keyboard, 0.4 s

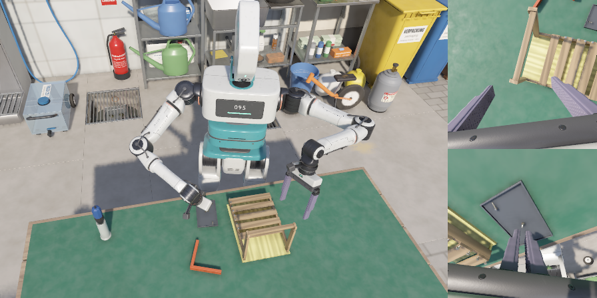R -29 1349 956, 24 89 39, -85 0 52, 11. L 325 1115 803, -13 95 -28, -58 16 80, 116. Base. Camera 1395, 3 71 71, 100 -4 0

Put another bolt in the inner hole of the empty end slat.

R> f13 s1 i10 e2 l7
